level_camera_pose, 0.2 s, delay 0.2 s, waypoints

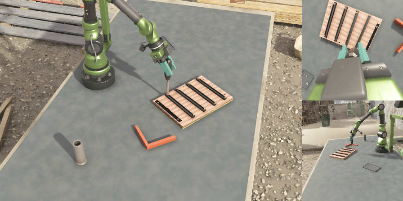R 69 1029 1370, 45 88 -16, -36 1 -93, 34. Camera 1203, -1 66 75, 100 2 0
R517757593545588484464501407034

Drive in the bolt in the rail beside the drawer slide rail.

R517758592544588484464501407000
